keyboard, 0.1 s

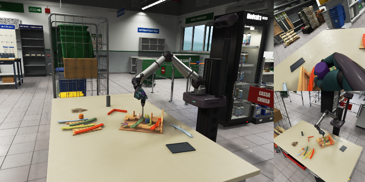R 80 374 1435, 69 50 -52, -61 3 -79, 1, tips 15 40 122, 24 55 124, 6 56 124, -10 43 56, -22 42 51. Base. Camera 573, 1 22 98, 100 -3 0

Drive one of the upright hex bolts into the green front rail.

> x1
